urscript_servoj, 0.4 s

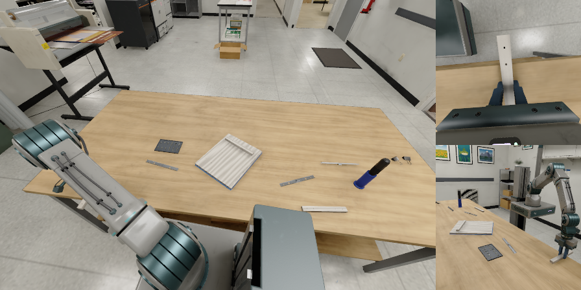R joints 24 60 0 80 0 41 64, 612 -244 19, 0 0 -100, 100 3 0, 21. Torso joints 534. Base. Head -80 47. Camera -62 71 785, 12 -67 -73, -98 -17 0
servoj([0.4155, 1.0410, -0.0038, 1.3909, 0.0051, 0.7091, 1.1146])
rq_move(207)
set_torso([0.534])
set_base([0.000, 0.000, 0.0000])
set_head([-1.3954, 0.8162])

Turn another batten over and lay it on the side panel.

servoj([0.4474, 0.9562, 0.0012, 1.4626, -0.0014, 0.7213, 1.0639])
rq_move(253)
set_base([0.000, 0.000, -0.0002])
